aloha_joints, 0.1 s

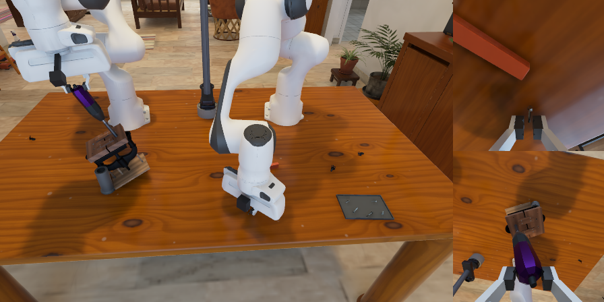R joints 2 -28 0 142 4 68 -10, 448 -337 360, -5 6 -100, 19 -98 -7, 32. L joints 43 40 -18 115 25 28 -35, 600 120 18, 0 0 -100, 67 74 0, 11. Camera 1118 3 669, -78 6 -63, 7 100 1
[0.758, 0.700, -0.316, 2.006, 0.434, 0.496, -0.614, 0.13, 0.035, -0.489, -0.003, 2.478, 0.064, 1.195, -0.181, 0.39]

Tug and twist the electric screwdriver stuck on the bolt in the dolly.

[0.765, 0.676, -0.326, 2.015, 0.423, 0.510, -0.607, 0.13, 0.035, -0.494, -0.004, 2.470, 0.063, 1.205, -0.180, 0.30]
